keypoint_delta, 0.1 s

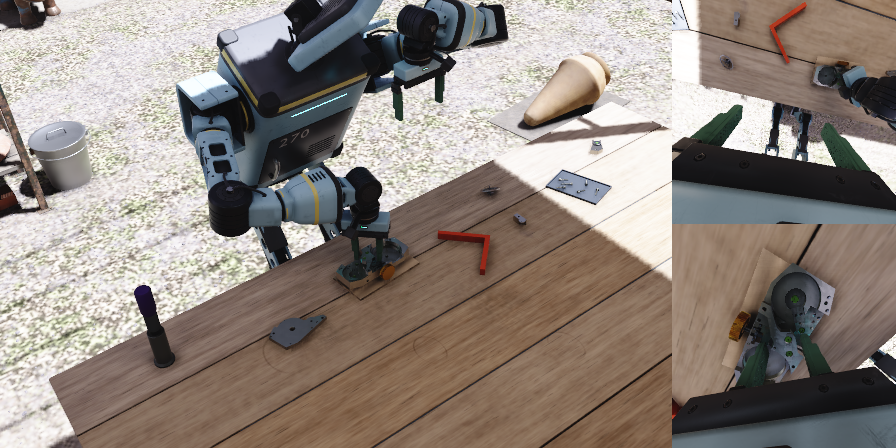R -23 1241 1447, 0 100 0, -98 0 19, 45. L 121 928 1608, 0 100 0, -82 0 -57, 110. Base. Camera 1288, -5 62 78, 100 8 0

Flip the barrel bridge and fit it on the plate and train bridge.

R500493500505500499495500501 B500500500
